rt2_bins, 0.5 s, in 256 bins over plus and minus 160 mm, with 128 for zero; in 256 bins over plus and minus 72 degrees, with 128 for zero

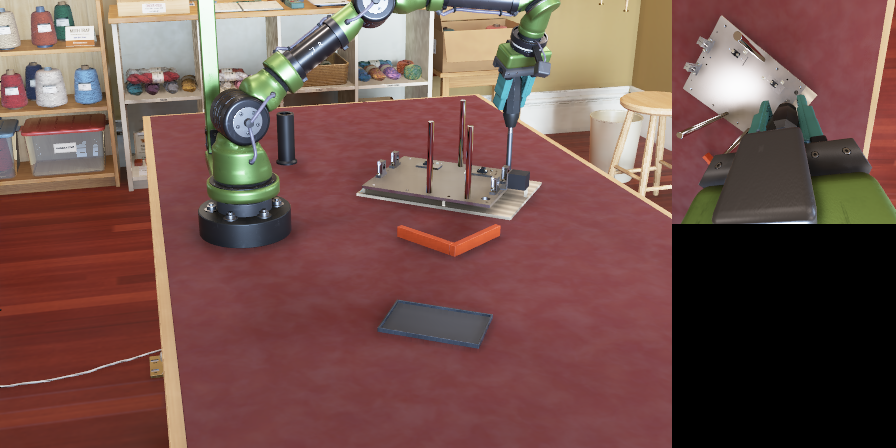R 551 97 187, -5 38 -92, 99 15 1, 37. Camera -162 -1522 617, 20 91 -37, 98 -22 -1

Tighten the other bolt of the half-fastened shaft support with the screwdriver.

0 128 128 128 128 128 128 200
